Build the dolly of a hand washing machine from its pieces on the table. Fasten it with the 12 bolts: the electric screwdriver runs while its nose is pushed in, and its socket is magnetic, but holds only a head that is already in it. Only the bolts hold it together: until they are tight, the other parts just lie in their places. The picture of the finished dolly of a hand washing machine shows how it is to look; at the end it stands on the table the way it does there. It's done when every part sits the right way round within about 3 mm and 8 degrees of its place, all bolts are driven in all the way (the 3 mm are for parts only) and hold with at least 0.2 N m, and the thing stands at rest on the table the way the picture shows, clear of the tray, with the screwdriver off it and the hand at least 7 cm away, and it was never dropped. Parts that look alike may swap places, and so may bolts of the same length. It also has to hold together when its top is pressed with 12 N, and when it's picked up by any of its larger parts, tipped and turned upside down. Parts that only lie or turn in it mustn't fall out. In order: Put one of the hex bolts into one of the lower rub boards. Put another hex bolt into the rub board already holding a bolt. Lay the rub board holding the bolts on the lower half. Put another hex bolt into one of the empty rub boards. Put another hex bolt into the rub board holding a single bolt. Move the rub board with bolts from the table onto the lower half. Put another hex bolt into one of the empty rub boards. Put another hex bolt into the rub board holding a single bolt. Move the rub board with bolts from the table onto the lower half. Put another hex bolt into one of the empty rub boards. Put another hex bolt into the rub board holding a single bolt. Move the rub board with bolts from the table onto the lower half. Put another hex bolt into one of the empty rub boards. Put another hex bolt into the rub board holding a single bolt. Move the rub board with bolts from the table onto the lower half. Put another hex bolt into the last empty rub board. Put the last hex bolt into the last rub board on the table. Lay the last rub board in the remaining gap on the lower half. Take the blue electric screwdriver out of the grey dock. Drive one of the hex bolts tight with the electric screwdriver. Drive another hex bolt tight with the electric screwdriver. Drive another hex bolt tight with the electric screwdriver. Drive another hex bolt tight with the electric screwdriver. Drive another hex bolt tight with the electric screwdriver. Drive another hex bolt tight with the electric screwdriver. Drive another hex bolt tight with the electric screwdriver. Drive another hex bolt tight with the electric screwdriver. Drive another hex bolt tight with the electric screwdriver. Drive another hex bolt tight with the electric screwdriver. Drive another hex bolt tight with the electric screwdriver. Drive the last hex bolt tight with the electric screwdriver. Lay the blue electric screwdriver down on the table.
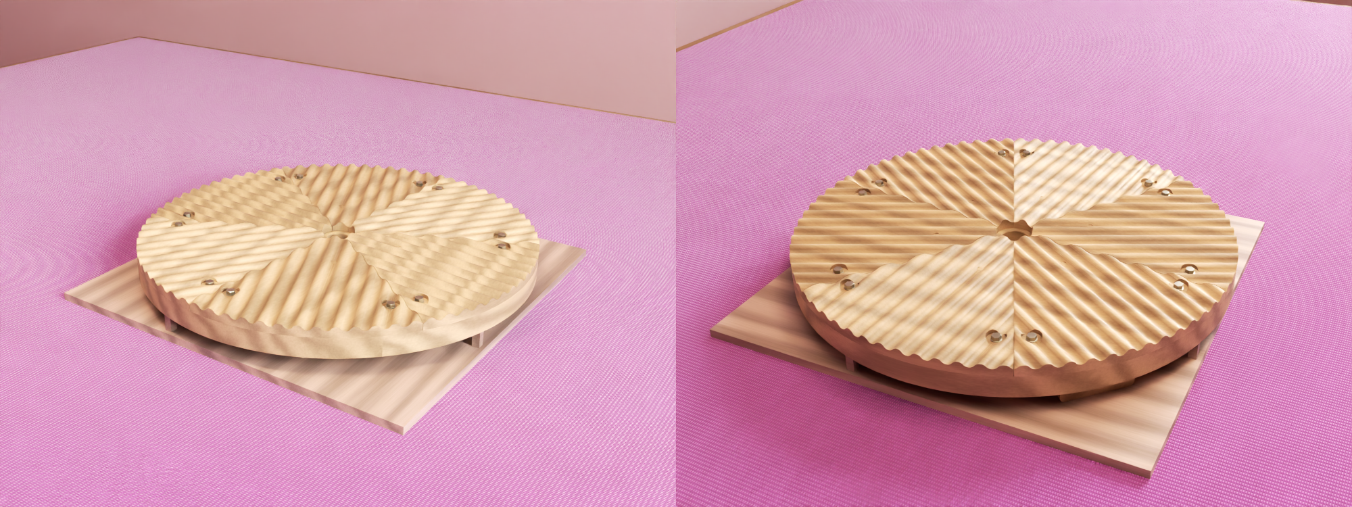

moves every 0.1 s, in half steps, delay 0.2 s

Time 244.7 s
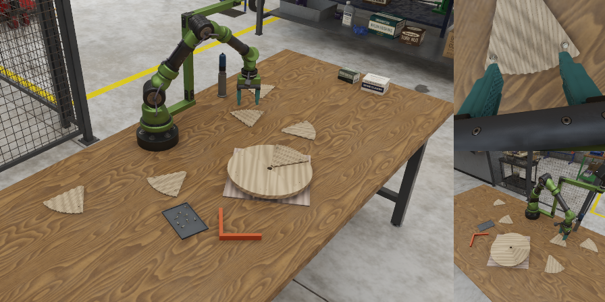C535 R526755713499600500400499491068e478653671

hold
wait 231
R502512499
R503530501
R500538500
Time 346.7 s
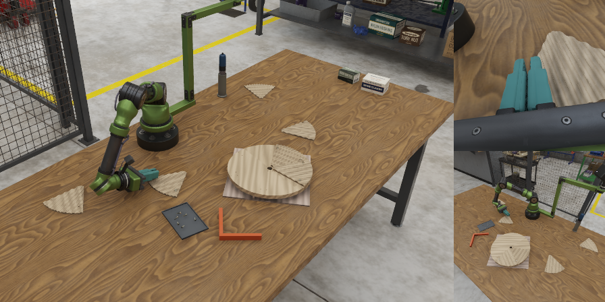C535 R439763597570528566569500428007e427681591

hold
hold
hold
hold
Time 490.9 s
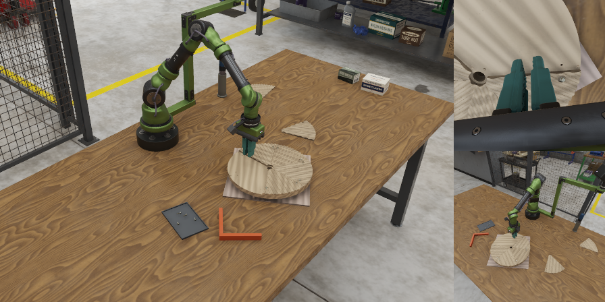C535 R521752610499600500426499567012e479653661

R484500474500538500500
R483500473500538500500
R483500473498536501500
R483500473498538501500
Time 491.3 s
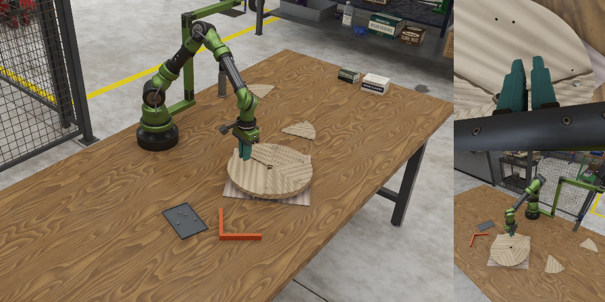C535 R518752605499600500447500585012e481654660

R481500473500538500500
R481502473499538498500e512510497
R481502473497536499500
R482502475498536501500
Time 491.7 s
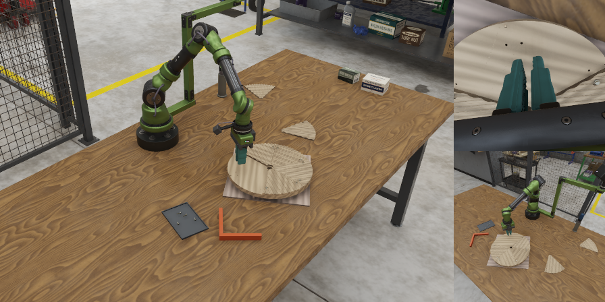C535 R514752599500600500473500596012e483656659

R481502473500538500500
R481502473500538500500
R482502475500536500500
R482502475498536501500
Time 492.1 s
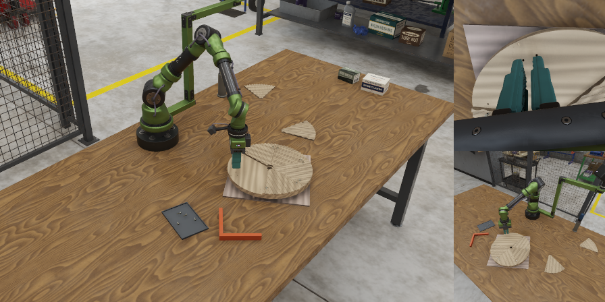C535 R510752593499600500501500600012e485658657

R479502474498538501500e515514495
R479502474499538498500
R480502476499538498500
R480502476498538501500
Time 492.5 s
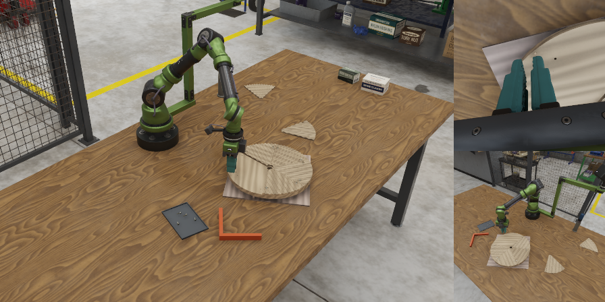C535 R506753588499600499529501596012e488660656

R482502475498536501500
R481504473500536500500e516518488
R479504474499536498500
R480504476499538498500
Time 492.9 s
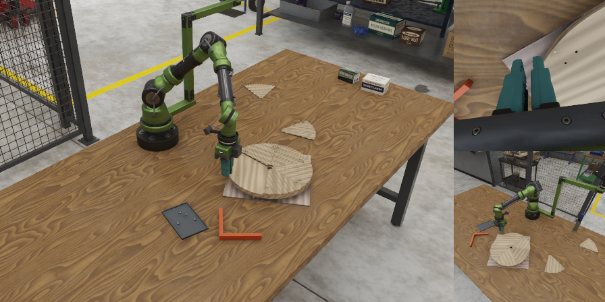C535 R501753582499600499554502584012e490664653

R480502476498538501500
R480504476498536501500
R480504476500536500500e514520487
R477504475499538498500
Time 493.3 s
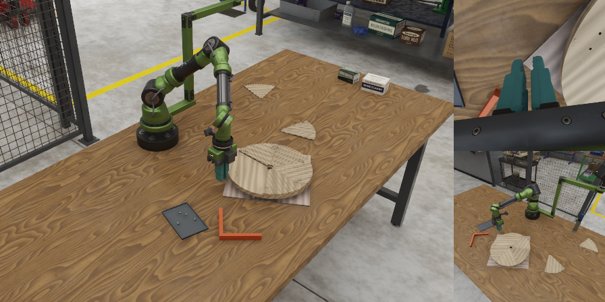C535 R497754577499600498575502566012e493667650

R479504474497538499500
R479504474498538501500
R480504476500536500500
R478504477500536500500
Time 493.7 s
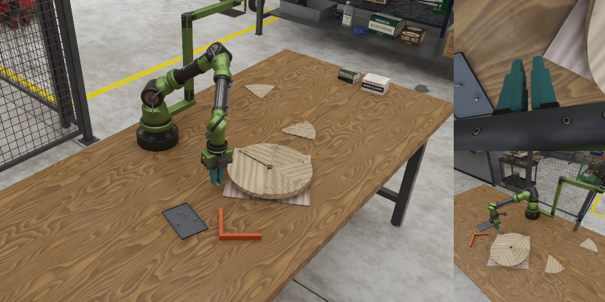C535 R493755572498600498591502542012e495671646

R478502477497538499500
R478504477497538499500e510524484
R478506477498536501500
R480506476500536500500
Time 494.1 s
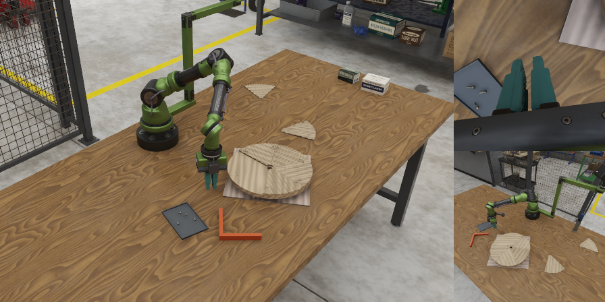C535 R488756567498600498599502515012e497675642

R478504477499538498500
R478504477497538499500
R477504475498538501500
R478506477500536500500
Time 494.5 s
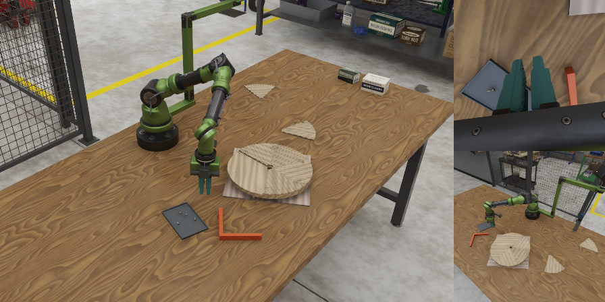C535 R483757561498600498599502487012e497679637

R478506477497536499500e505526478
R478506477497538499500
R477506478498538501500
R477506478500538500500
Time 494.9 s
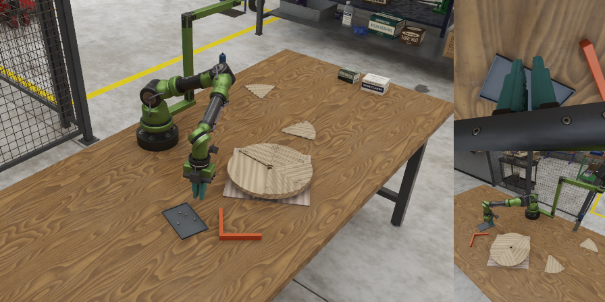C535 R478758556498600498592501460012e498685632

R477506478497536499500
R477506478497536499500
R477506480497538499500
R478506477498538501500e497528475
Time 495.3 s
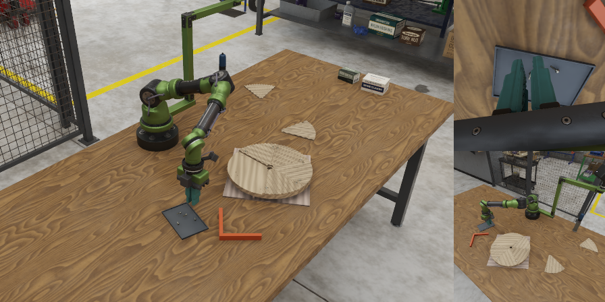C535 R473759552497600498577501436012e497689627

R479506479500536500500
R480504481499532498500
R484504483497528499500
R488504488498522501500
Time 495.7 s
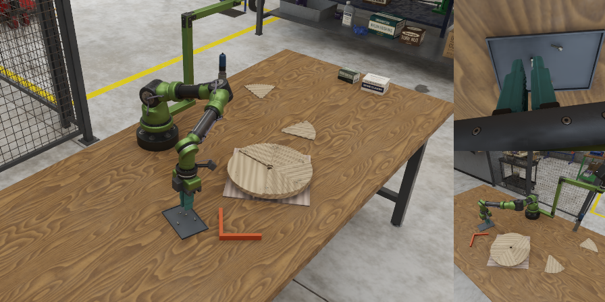C535 R469761547497600498557500418012e496693621

R491502491498514501500
R495500494500508500500
hold
hold
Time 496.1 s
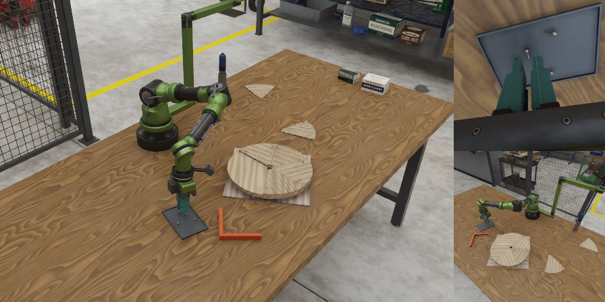C535 R467761545497600498547500412012e495695619

hold
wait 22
R503506503500498500500
R513514509500496500500
R519520513500494500500
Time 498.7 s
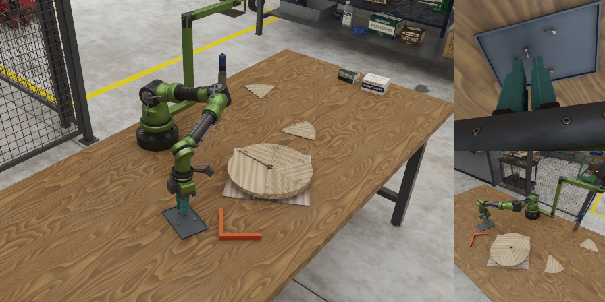C535 R467761545497600498547500412012e495695619

R521522512500492500500e515516517
R516520510
R507518506
R502514504
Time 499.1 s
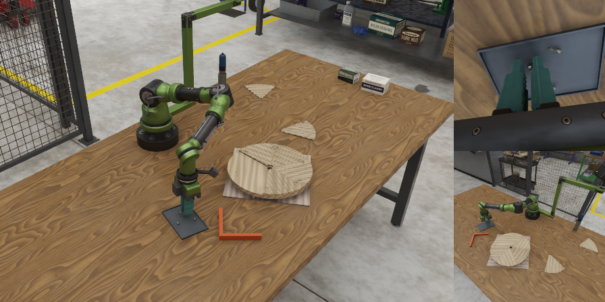C535 R471766548497600498551500414012e498698622

R501510502
R502506499
R502506499
R500504500
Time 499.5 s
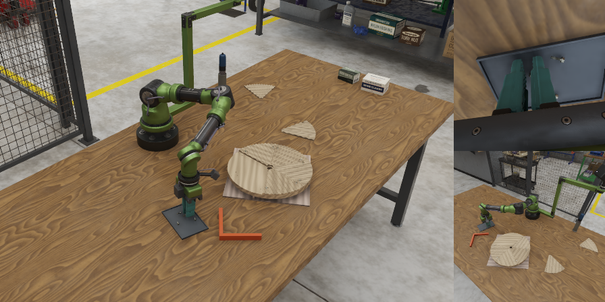C535 R471768548497600498551500414012e498699622

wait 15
R500502500500500500497
hold
hold
R500500500500498500508
R500500500498500501497
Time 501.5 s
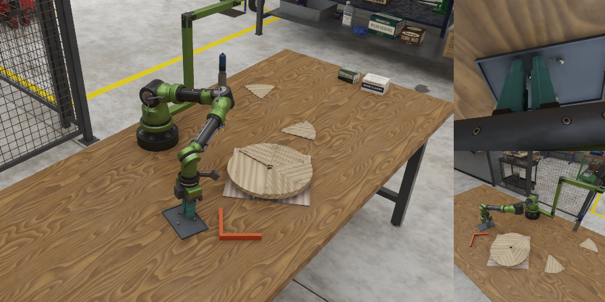C535 R471768548497600498551500414007e498699622

hold
R500502500500500500500
R500502500500498500497
hold
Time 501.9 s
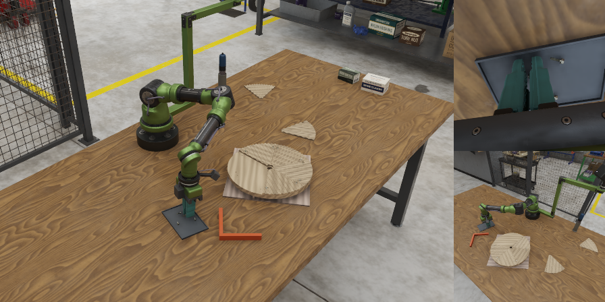C535 R471768548497600497551499414009e499699623

R500502500500500500500
hold
hold
hold
